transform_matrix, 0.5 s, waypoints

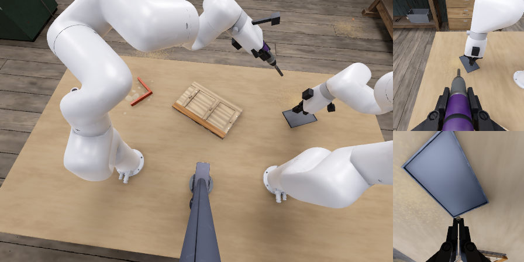R 392 -421 77, 5 24 -97, -99 17 0, 2. L 473 -180 311, 0 -78 -63, -100 0 0, 29. Camera -100 7 785, 41 5 -91, 12 -99 0
right matrix: -0.163 -0.986 0.045 0.392 -0.956 0.169 0.238 -0.421 -0.242 -0.004 -0.970 0.077; gripper: 0.002
left matrix: -0.002 -1.000 0.003 0.473 -0.628 -0.001 -0.778 -0.180 0.778 -0.004 -0.628 0.311; gripper: 0.029

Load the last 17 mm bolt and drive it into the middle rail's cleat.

right matrix: 0.399 -0.916 -0.040 0.411 -0.912 -0.401 0.082 -0.425 -0.091 0.003 -0.996 0.087; gripper: 0.000
left matrix: -0.002 -1.000 0.003 0.473 -0.626 -0.001 -0.780 -0.180 0.780 -0.004 -0.626 0.311; gripper: 0.000
